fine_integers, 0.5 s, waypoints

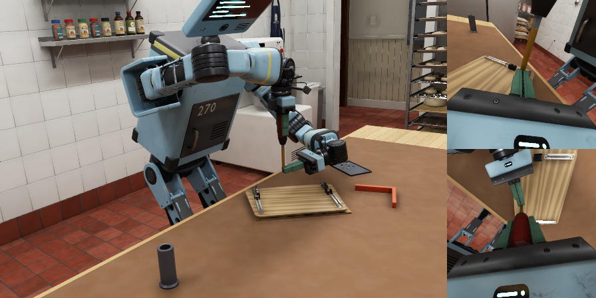R 404 2 991, 0 0 -100, 84 -54 0, 30. L 409 11 851, -49 -86 -16, -87 49 0, 1. Base. Camera 1174 -1157 1352, -64 71 -29, 75 65 -6
40362,187,99082,-27533,-15068,-77,3049,40878,1099,85093,9020,-15501,7695,135,0,0,0

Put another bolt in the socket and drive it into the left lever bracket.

40302,212,98980,-24090,-20094,-47,44,40879,1079,85080,9046,-15468,7650,0,-5,5,1
